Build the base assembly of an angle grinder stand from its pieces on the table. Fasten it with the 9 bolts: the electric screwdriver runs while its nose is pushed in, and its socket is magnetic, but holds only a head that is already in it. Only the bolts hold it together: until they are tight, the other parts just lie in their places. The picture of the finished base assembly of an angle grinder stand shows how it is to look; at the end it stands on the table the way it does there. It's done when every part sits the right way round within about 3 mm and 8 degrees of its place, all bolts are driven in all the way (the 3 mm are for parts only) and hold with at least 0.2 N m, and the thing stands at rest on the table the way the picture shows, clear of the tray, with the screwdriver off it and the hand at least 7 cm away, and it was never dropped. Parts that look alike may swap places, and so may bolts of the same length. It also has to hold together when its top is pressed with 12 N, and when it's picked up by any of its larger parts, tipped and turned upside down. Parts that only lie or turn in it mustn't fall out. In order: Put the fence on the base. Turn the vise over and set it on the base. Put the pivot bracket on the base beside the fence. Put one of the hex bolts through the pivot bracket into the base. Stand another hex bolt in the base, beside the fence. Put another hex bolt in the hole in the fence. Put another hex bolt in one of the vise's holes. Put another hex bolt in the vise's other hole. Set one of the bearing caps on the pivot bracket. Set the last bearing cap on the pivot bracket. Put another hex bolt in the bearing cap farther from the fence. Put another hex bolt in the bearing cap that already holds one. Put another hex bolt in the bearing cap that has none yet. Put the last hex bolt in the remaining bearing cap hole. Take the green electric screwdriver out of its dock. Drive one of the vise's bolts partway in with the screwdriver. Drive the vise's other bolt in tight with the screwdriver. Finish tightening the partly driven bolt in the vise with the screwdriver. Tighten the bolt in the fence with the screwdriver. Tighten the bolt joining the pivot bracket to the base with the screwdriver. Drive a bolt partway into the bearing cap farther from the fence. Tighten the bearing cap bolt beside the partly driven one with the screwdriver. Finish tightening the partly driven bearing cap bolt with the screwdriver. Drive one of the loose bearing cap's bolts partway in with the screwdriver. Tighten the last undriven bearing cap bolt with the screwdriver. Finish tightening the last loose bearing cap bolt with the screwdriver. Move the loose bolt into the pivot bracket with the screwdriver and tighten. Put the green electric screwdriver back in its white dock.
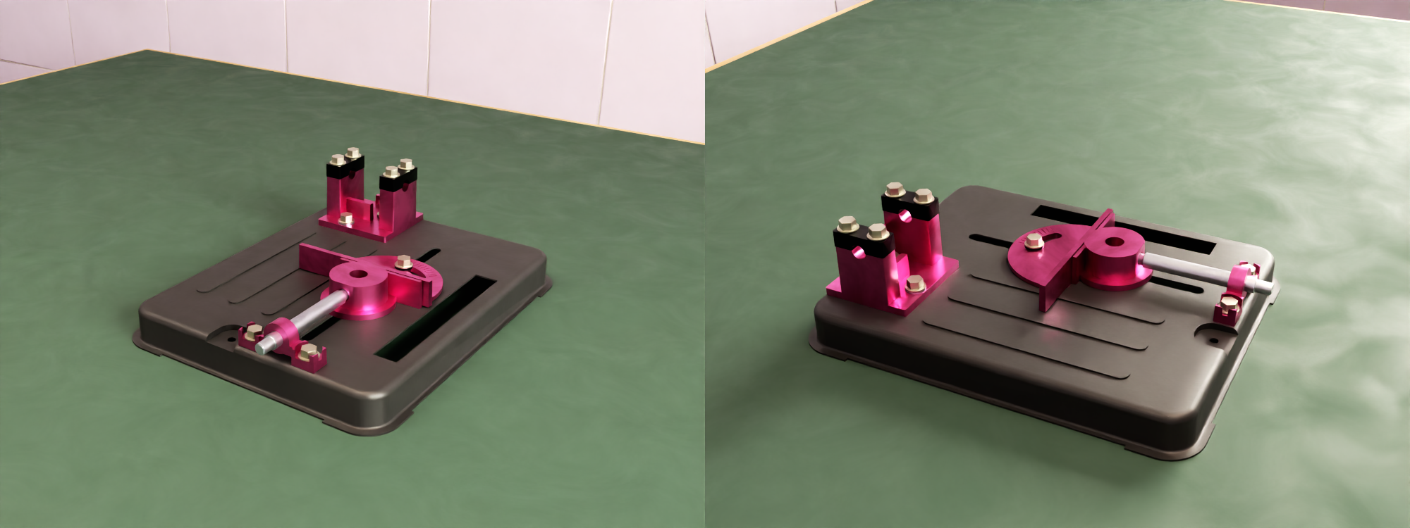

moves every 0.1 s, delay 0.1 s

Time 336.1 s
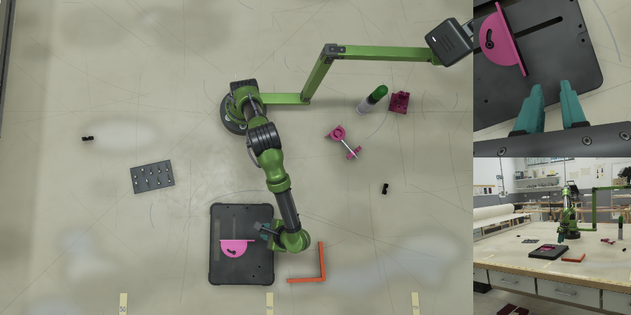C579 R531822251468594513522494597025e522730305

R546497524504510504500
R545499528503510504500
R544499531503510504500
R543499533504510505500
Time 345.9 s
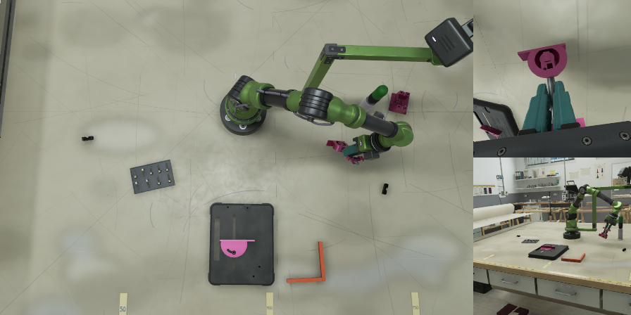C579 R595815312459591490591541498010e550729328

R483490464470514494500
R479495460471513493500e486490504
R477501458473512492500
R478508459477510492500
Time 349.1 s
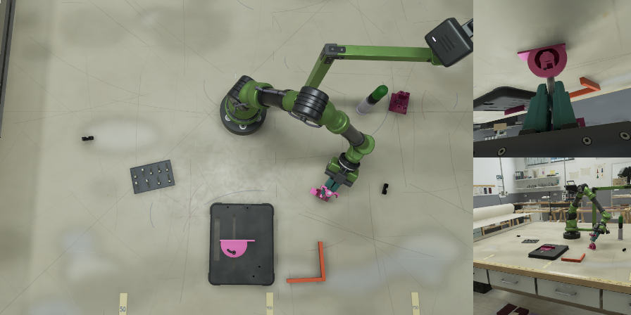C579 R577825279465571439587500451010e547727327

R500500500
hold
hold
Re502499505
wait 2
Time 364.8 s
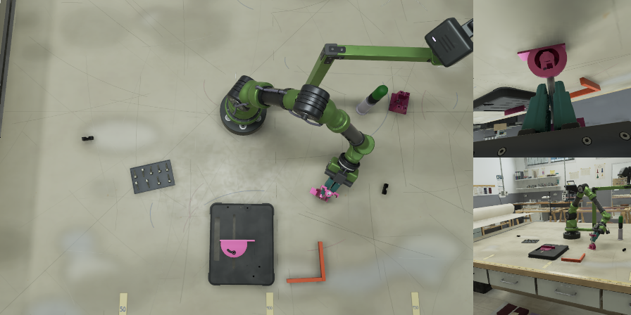C579 R577825279465571439587500451025e547726328

R501499501
R502496503
R504492507
R507488511e496496502
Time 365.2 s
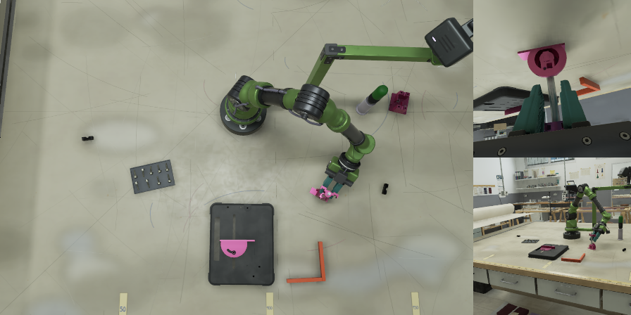C579 R578824280465571439587500451025e547726329

R509484515
R510480517501500499500
R510477518504500497500
R508474515509501494500
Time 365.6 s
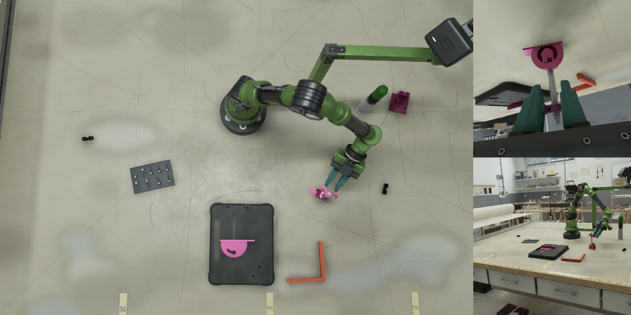C579 R582816287466572440587499451025e543722333

R504473509516501492500
R499476499522500489500
R494480489527500485500
R490485478529500483500
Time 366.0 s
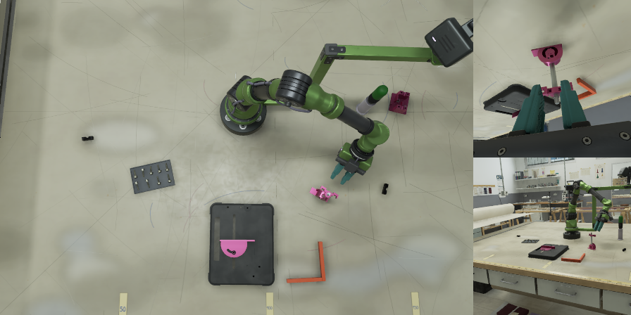C579 R583806290475587457587500450025e533717334

R487491470530500483500
R483497468530500483500
R481502468530499482500
R482508469530499482500
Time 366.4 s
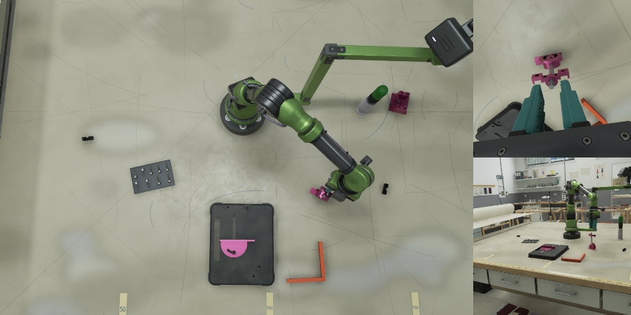C579 R576802276503600506586501450025e520719320

R485514473530500482500
R489521481530500483500
R494526490528499484500
R501528501524499486500
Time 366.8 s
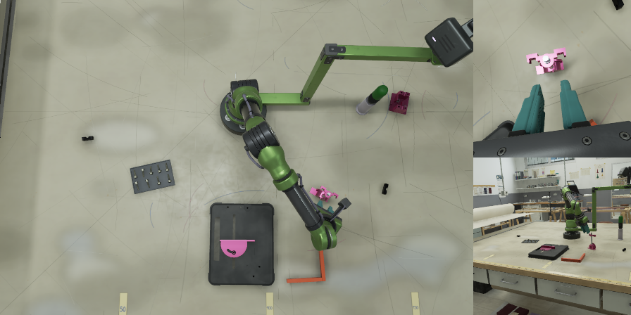C579 R570809266528582549587501450025e514737297

R506527510519500489500
R508522515513500492500
R508516515508500495500
R505511511
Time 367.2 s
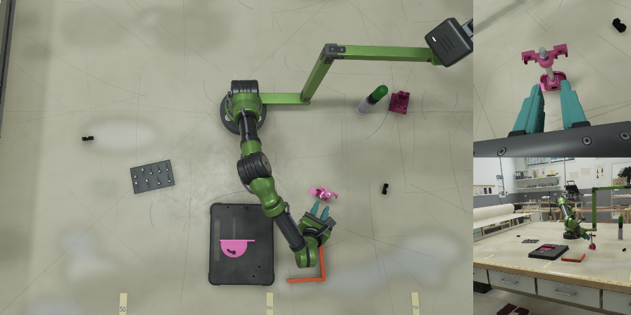C579 R573819271539562568587500451025e512749289

R502507507
hold
hold
hold
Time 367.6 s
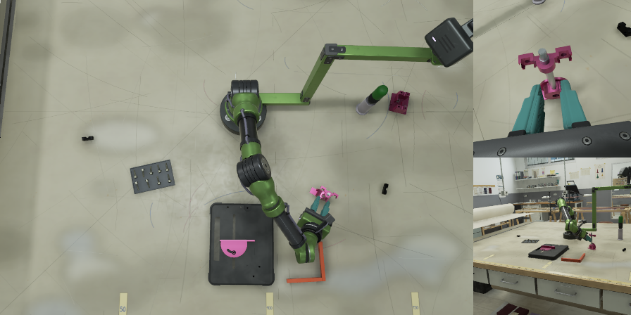C579 R574822273540560569587500451025e512749289

hold
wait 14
R501501501
R502502503501500500500
R503503506
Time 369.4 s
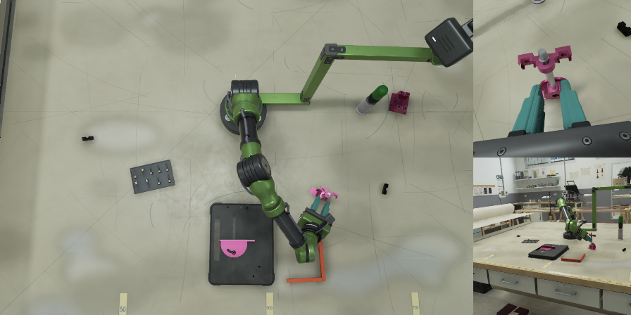C579 R574822274539560570587500451025e512749289

R504506509
R505508510500500499500e497501499
R505508511
R504506509
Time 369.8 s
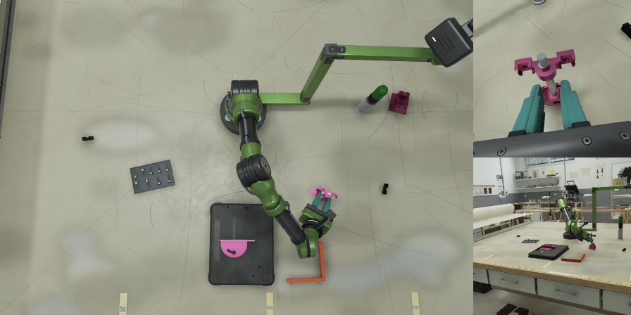C579 R576825277540559570587500451025e512749288

R503504505
R501502503
hold
R500500500
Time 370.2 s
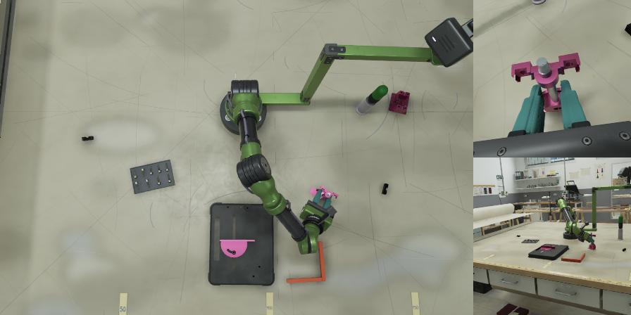C579 R577826280540559570587500451025e512749289

R500500499501500500475
hold
R500500500500500500500
hold
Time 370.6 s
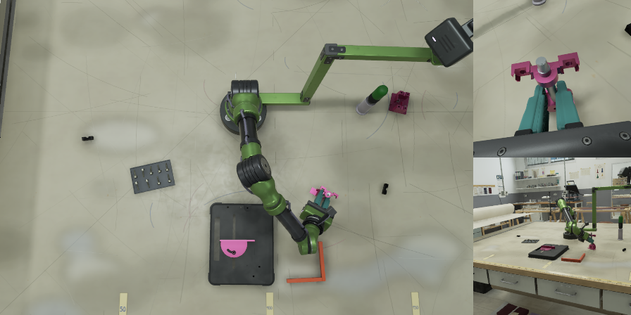C579 R577826279540559570587500451011e512749288

hold
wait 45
R500498500
R501495500
R500489499498500500500
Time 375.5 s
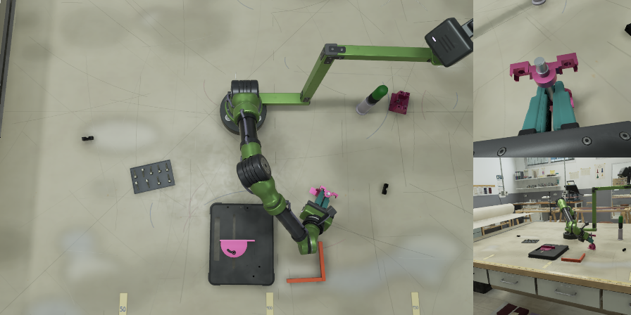C579 R577826279540559570587500451010e512749289

R498484498494500500500
R493481495488499501500
R487479492482497503500
R478481488476496504500
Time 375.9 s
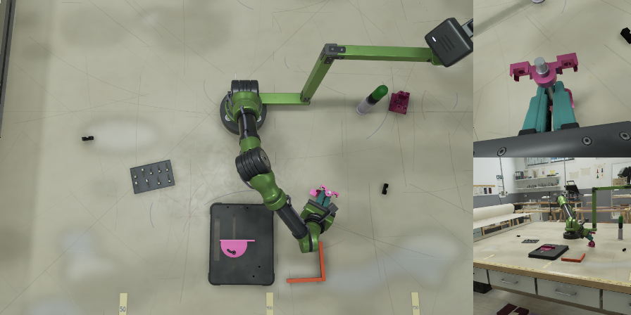C579 R576820278539566564587496451010e511742293

R471485484470495505500
R464489481468494506500
R460492481468493507500
R455495481468493508500
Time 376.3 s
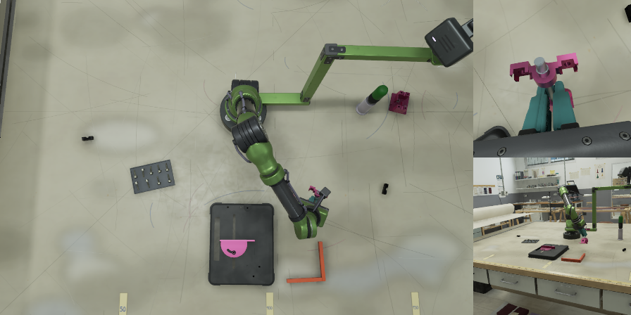C579 R561813271528592527592482465010e508721315

R452496482468493509500
R450498483470493510500
R448500484472493510500
R447502487474494510500
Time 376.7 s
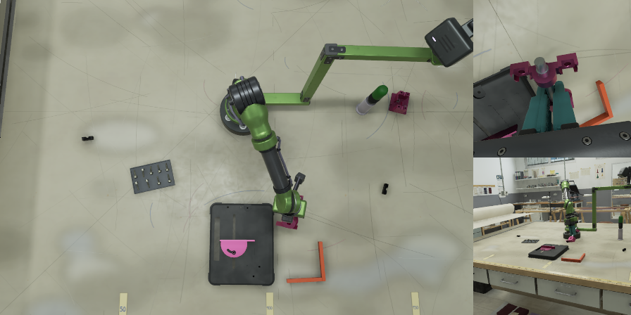C579 R540812263514598483597483484010e507713335

R446503490477495510500
R448506493481496509500
R450510495484497507500
R457514496487498506500
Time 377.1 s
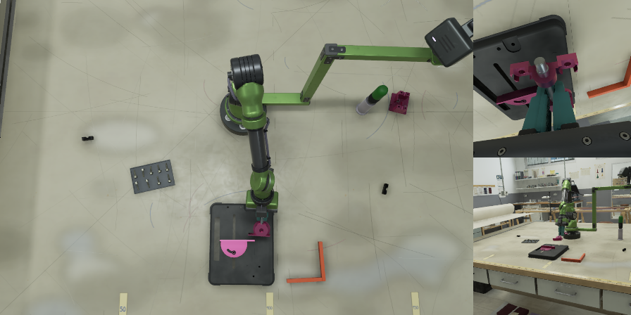C579 R517814259504588453600493496010e506711342

R467517498491499505500
R475519499494499503500
R479520499495499502500
R484519500496499502500e502506478
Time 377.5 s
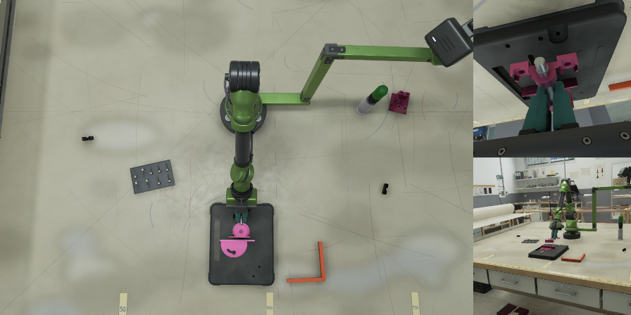C579 R503822258500582442600498498010e505712335

R491514500
R497509500
hold
hold
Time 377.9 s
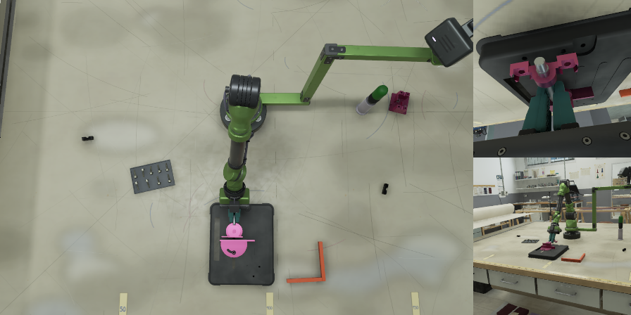C579 R499828258500580440600500499010e505714330

hold
hold
hold
hold
R500500500
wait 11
R500500499
R500502498
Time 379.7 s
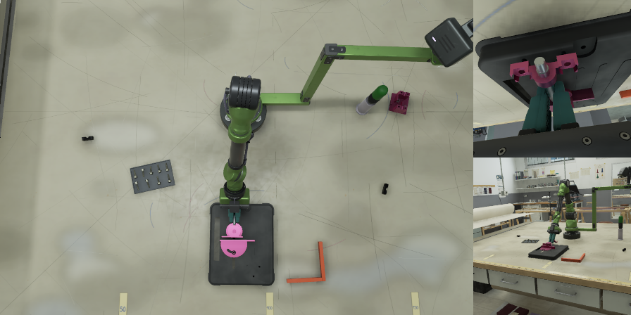C579 R499828258500580440600500499010e505714330

R500504497499500501500
R499506497
R499506497
R500506497
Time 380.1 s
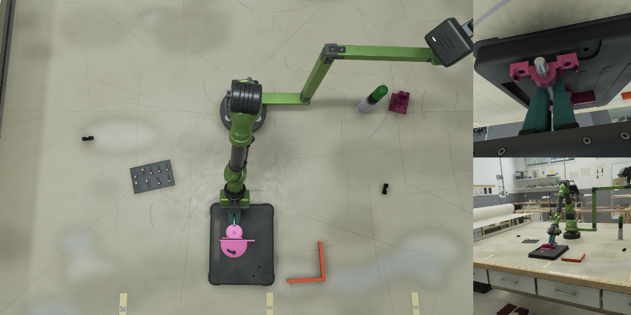C579 R499831257499580440600501499010e506716326

R500505498
hold
R500501500
hold
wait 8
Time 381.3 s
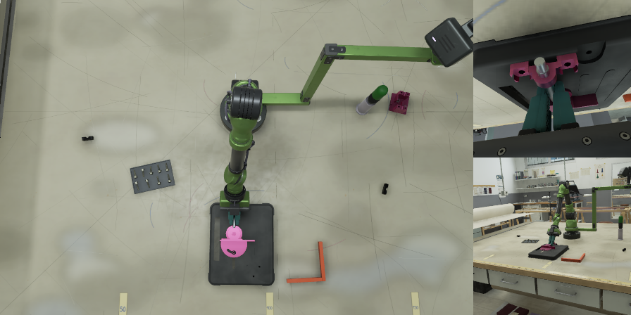C579 R499832256499580439600501499010e506716324

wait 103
R500501500500500500515
hold
hold
hold
hold
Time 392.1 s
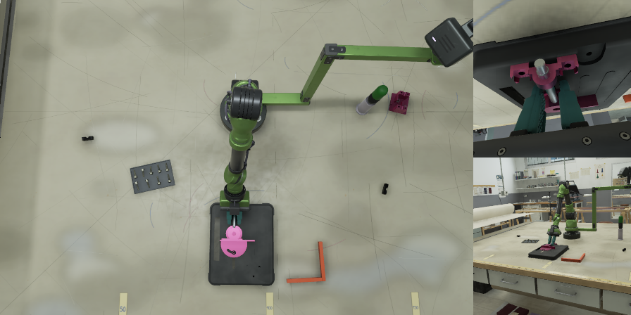C579 R499832256499580440600501499025e506716324

hold
R500498500
R500495501
R501489503501499501500
R504482506501498502500
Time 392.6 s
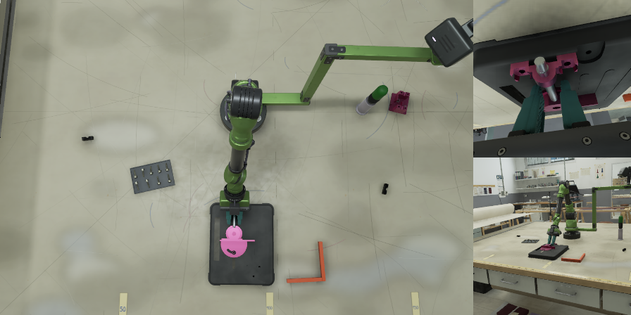C579 R499831257499580440600501499025e506715327

R510477508502495503526
R519475509505491505500
R529475510507487507500
R539480510508483509500
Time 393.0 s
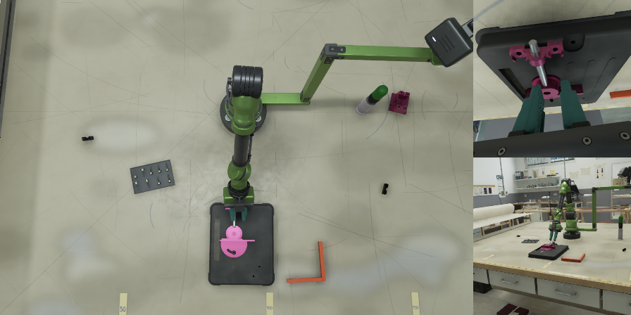C579 R504822260500582443600506507030e507712338

R547486510509481510500
R552489511509479510500
R552489513509479509500
R550490515509479508500
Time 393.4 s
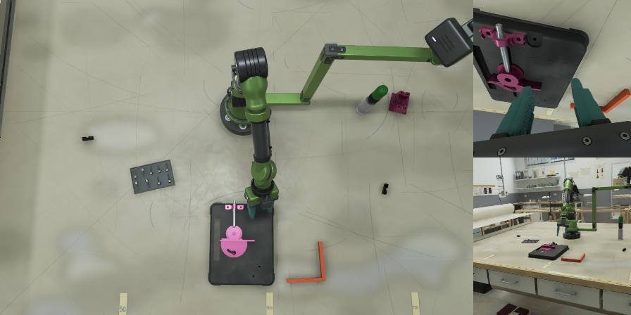C579 R526814265501590455590518540051e510710346

R550491516509478507500
R551492516509478506500
R552494516509478506500
R552496516509477505500
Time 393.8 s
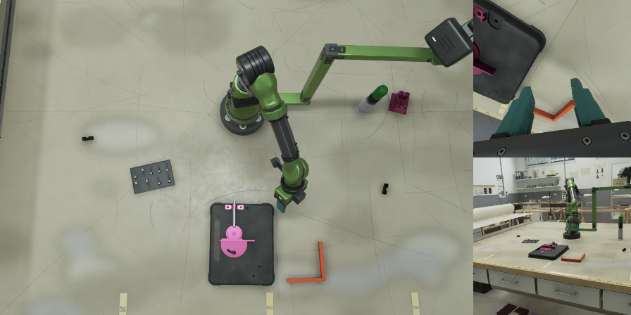C579 R546810271503594467572520566051e512710345

R551498517509477504500
R551499520509477503500
R550500524508477502500
R549499525508477501500
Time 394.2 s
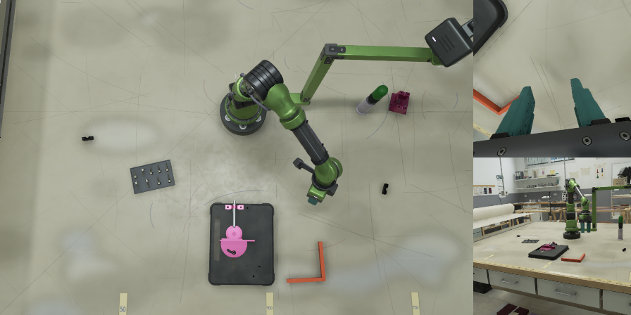C579 R571809281506599484539513591051e519714334

R548498526508477501500
R547499527508477500500
R546499528508476499500
R545500530508476498500
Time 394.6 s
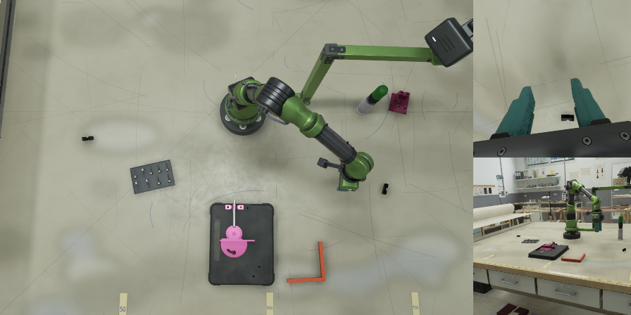C579 R593808292508600498504501600051e527719325

R545501533508477497500
R544502535508477496500
R543503536507477495500
R541503536507477494500
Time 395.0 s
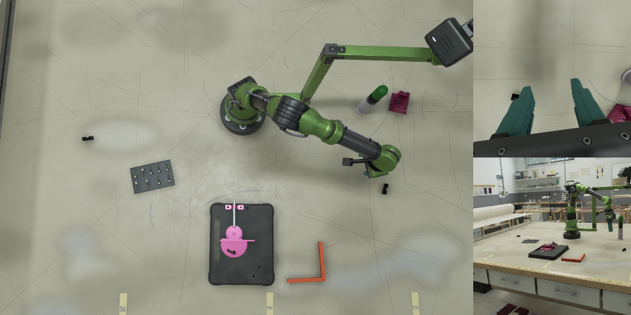C579 R612809307510599514468490594051e538727318

R539503537508477493500
R537504539508477493500
R535505542507477492500
R535506541507478491500
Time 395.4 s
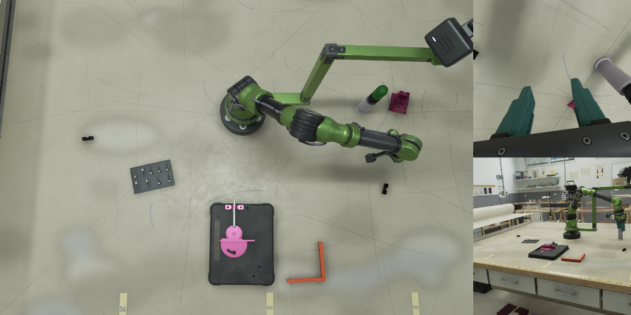C579 R627810322511596527440485578051e547734315

R534509540507478490500
R532513541507478489500
R528516542506480488500
R524520540506482489500
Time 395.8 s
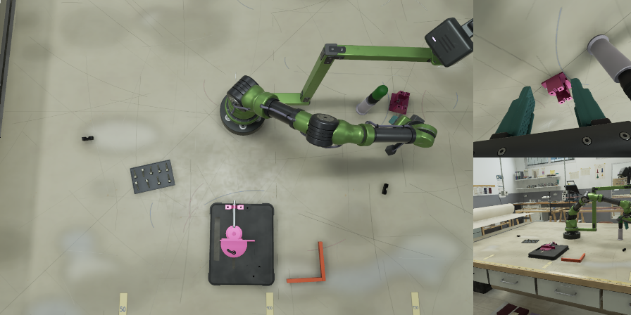C579 R642814340512590541415488551051e559746315

R519521535505484490500
R514521525504488492500
R509518516503493494500
R504514509501497497500
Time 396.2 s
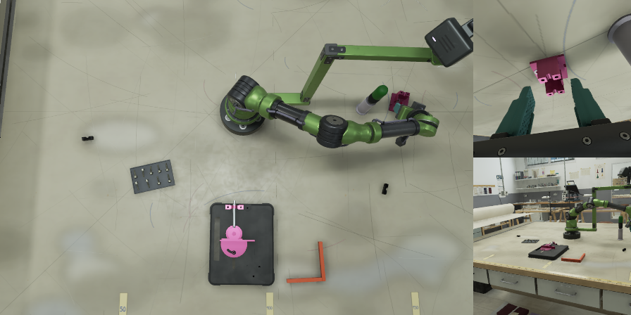C579 R651824356514584552404499527051e568759317

R501509504500499499500
hold
R500501500
hold
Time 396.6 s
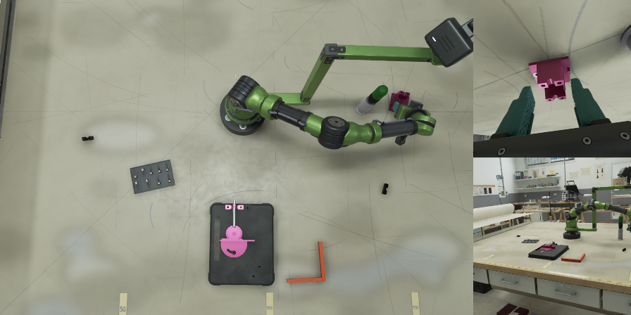C579 R652828358514584552403500526051e569760317

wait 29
R500501500
R501503501
R502507503
R501512504
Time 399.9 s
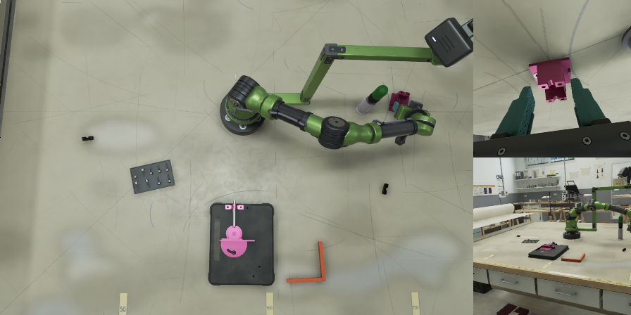C579 R652828358514584552403501526051e569760317

R500515505501499500500
R500516505
R501514505500500500500
R501510503
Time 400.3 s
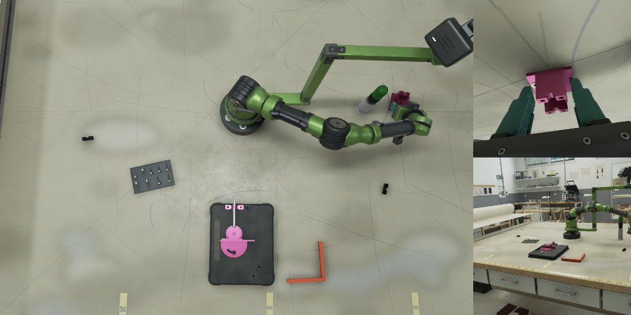C579 R652836361514584553403500525051e571764318

R501506501
hold
hold
R500500500500500500474
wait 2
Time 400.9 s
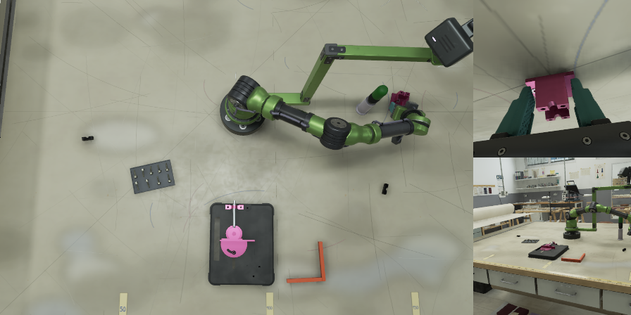C579 R653837361514584553403500525051e572765318

hold
hold
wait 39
R501497500
R501494500
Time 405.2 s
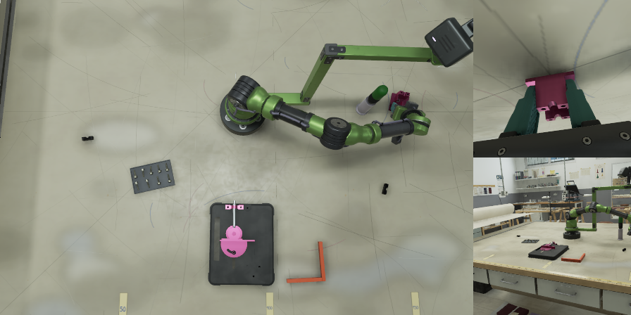C579 R653837361514584553403500525038e572765318

R498488498500503502500
R494482494500506505500
R488480486500511509500
R481480479500516513500
